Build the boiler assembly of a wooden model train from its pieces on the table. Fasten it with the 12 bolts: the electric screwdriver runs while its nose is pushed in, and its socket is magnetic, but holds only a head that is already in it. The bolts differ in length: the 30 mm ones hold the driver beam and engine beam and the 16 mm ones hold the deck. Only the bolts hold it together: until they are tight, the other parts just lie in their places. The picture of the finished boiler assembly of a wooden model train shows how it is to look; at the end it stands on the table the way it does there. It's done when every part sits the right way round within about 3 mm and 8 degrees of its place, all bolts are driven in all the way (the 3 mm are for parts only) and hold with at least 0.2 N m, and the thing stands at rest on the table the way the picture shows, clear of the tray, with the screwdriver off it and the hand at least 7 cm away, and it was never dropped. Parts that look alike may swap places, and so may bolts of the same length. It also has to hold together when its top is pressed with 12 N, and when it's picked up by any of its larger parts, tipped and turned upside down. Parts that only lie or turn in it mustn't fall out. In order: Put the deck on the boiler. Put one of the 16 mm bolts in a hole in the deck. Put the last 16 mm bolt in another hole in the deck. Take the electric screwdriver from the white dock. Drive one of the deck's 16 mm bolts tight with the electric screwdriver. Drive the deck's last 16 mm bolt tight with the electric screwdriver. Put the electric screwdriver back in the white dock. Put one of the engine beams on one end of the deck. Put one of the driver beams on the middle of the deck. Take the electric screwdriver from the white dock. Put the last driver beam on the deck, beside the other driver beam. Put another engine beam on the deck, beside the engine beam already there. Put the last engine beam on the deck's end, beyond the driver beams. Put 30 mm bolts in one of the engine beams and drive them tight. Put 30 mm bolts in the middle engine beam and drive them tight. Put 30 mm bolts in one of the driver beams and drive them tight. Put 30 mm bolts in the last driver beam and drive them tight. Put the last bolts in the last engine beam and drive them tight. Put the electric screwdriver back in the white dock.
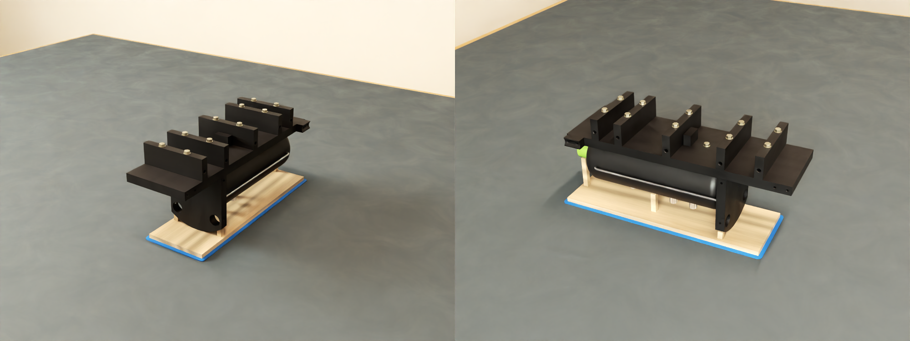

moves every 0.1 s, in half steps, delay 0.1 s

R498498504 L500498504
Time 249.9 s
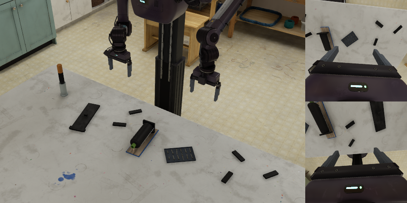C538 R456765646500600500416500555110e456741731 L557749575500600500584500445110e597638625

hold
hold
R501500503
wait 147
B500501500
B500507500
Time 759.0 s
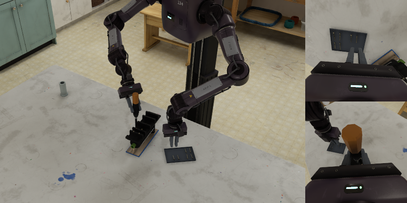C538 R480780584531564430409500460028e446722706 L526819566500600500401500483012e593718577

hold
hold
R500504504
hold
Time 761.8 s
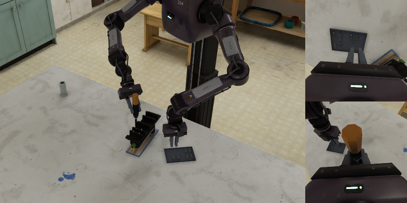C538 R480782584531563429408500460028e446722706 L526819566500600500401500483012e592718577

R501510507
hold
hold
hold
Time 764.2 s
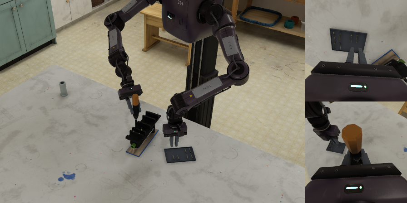C538 R480783584531564429408500460028e446722706 L526819566500600500401500483012e592718577

hold
hold
hold
R501510507
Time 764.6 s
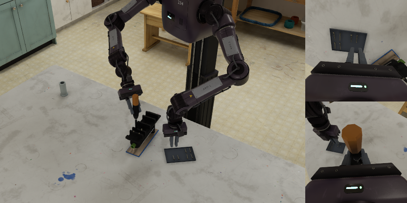C538 R480783584531564429408500460028e446722706 L526819566500600500401500483012e592718577

hold
hold
hold
R501510507
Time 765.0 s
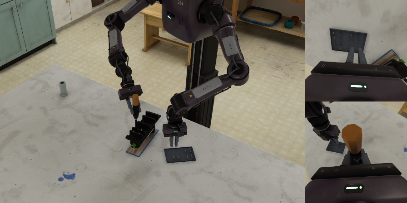C538 R480783584531563429408500460028e446722706 L526819566500600500401500483012e592718577

hold
hold
R499510506
hold
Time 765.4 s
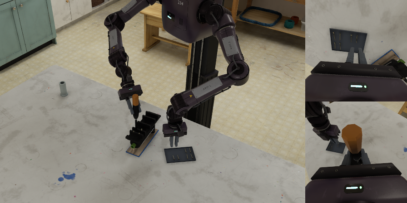C538 R480783584531563429409500460028e446722706 L526819566500600500401500483012e592718577

hold
R499510506504500502500
hold
hold
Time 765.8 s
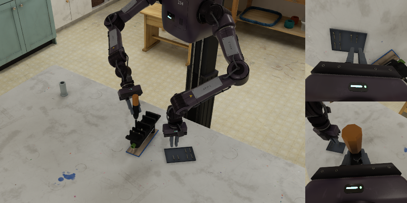C538 R480783584531564430409500459028e446722706 L526819566500600500401500483012e593718577

hold
hold
hold
hold
hold
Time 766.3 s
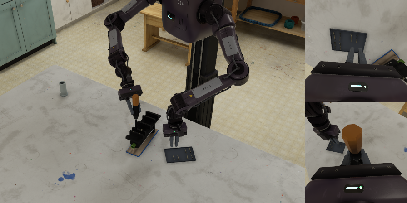C538 R480783584531564430409500459028e446722706 L526819566500600500401500483012e592718577

hold
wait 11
R499506506
R500498504
R501488503
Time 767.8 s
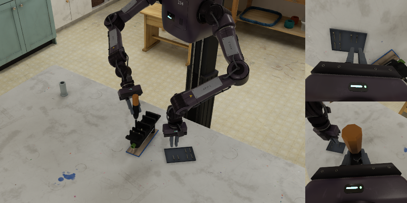C538 R480782584531564430409500459028e446722706 L526819566500600500401500483012e592718577

R501480503
R512470497
R528468491
R536482488
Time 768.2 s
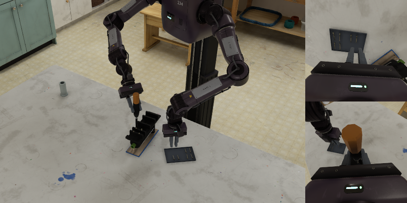C538 R483778582531565431409500459028e446721704 L526819566500600500401500483012e593717577

R532496488
R520502494
hold
R498496504
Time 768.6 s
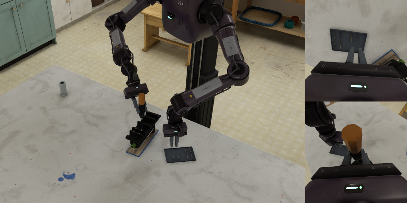C538 R488778580531565431409500459028e448722701 L526820566500600500401500483012e593717577

hold
hold
hold
hold
hold
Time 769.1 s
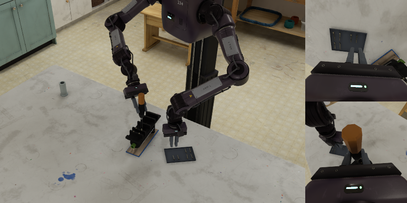C538 R487778580531565430409500459028e448721701 L526819566500600500401500483012e593717577

hold
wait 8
R501498503
R501504503
R501508503
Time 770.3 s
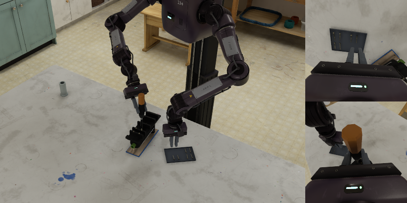C538 R487779580531565430409500459028e448722701 L526819566500600500401500483012e593717577

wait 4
R500496504
hold
hold
R500498504
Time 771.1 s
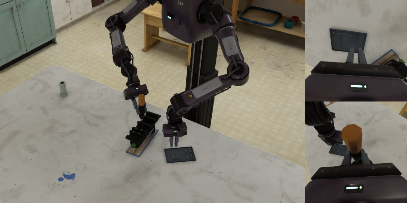C538 R487780580531565430409500459028e448722701 L526820566500600500401500483012e593717577

R500498504498500499500
R500500504
R500500504
R501500503
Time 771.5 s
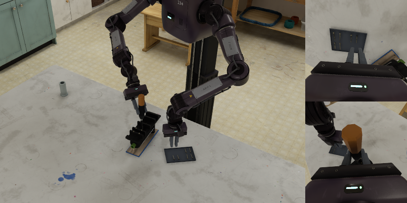C538 R487780580531564430409500459028e448722702 L526820566500600500401500483012e593717577

R501500503
R500500504
R500500504
hold
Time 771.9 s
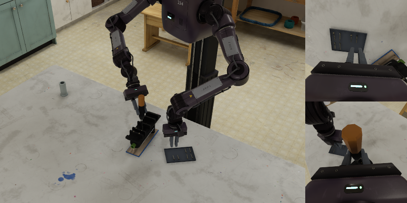C538 R487781580531564430409500459028e448723702 L526820566500600500401500483012e593717577

R500500504
hold
R500502504
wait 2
R500504504
hold
R500504504
R500504504
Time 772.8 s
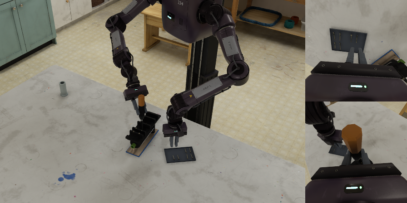C538 R487781580531564430409500459028e448723702 L526819566500600500401500483012e593718577

R500506504
hold
R499506506
R499508506
hold
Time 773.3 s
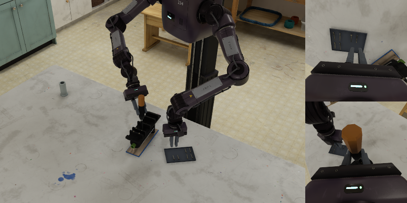C538 R487781580531564429409500459028e448723702 L526819566500600500401500483012e592718577

R499510506
R499512506
hold
R499510506
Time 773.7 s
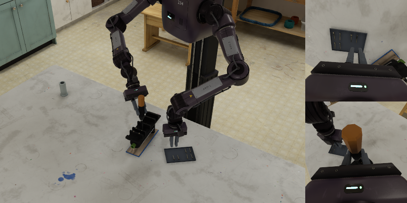C538 R487782580531563429409500459028e448723702 L526819566500600500401500483012e592718577

hold
hold
R499510506
hold
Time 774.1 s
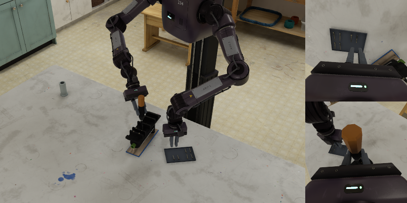C538 R487782580532563429409500459028e449723702 L526819566500600500401500483012e592718577

hold
R499510506
hold
hold
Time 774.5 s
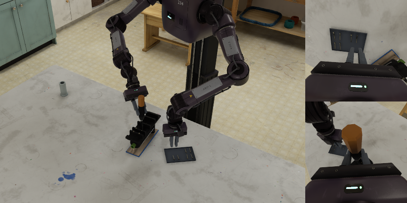C538 R487782581532563429409500459028e449724702 L526819566500600500401500483012e592718577

R499510506
hold
R499510506
hold
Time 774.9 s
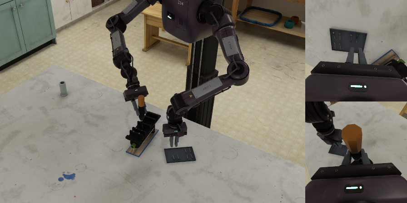C538 R487782581532563429409500459028e449724703 L526819566500600500401500483012e592718577

R499510506
hold
R499512506
hold
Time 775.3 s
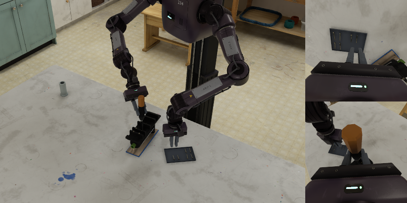C538 R487782581532563429409500459028e449724703 L526819566500600500401500483012e592718577

hold
hold
R500510504
hold
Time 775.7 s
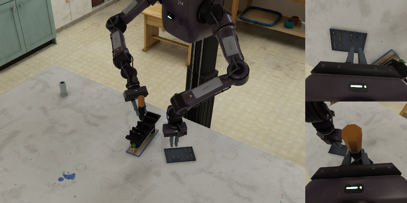C538 R487782580531563429409500459028e449724702 L526819566500600500401500483012e592718577

hold
R499510506
hold
hold
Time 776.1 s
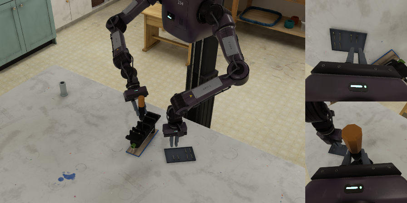C538 R487782580531563429409500459028e449724702 L526819566500600500401500483012e592718577

R499510506
hold
hold
R499510506
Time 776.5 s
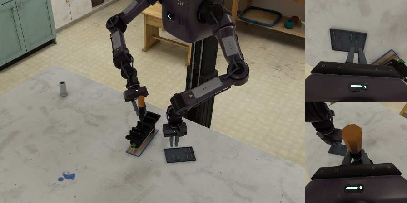C538 R487783580531563429409500459028e449724702 L526819566500600500401500483012e592718577

hold
hold
R499512506
hold
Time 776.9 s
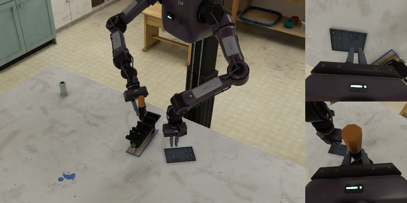C538 R487783581531563429409500459028e449724702 L526819566500600500401500483012e592718577

hold
hold
hold
hold
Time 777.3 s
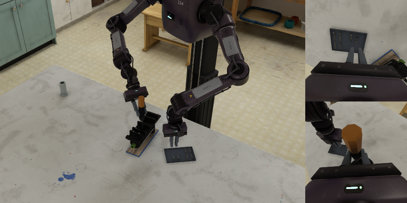C538 R487783581531563429409500459028e449724702 L526819566500600500401500483012e592718577

hold
hold
R499510506
hold
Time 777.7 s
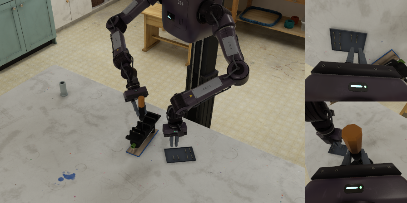C538 R487783581531563429409500459028e449724702 L526819566500600500401500483012e592718577

R499512506
hold
hold
hold
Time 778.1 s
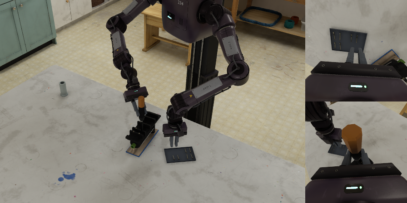C538 R487783580532563429409499459028e449724702 L526819566500600500401500483012e592718577

hold
hold
hold
hold
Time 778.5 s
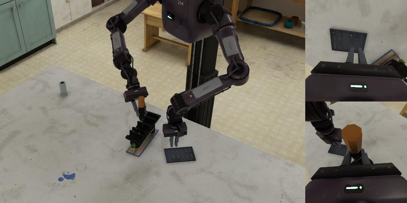C538 R487783580532563429409500459028e449724702 L526819566500600500401500483012e592718577

hold
hold
hold
hold
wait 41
